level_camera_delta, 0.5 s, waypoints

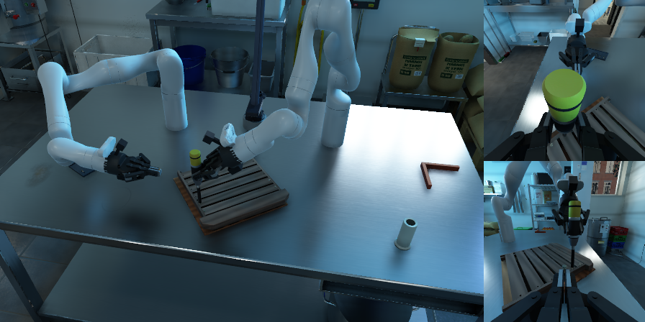R -286 788 966, 98 11 -19, -19 0 -98, 2. L -126 740 908, -80 59 10, 12 0 99, 31. Camera 914, 0 61 79, 100 0 0

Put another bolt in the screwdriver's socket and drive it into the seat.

R500500500501500500498 L501493500500500500469
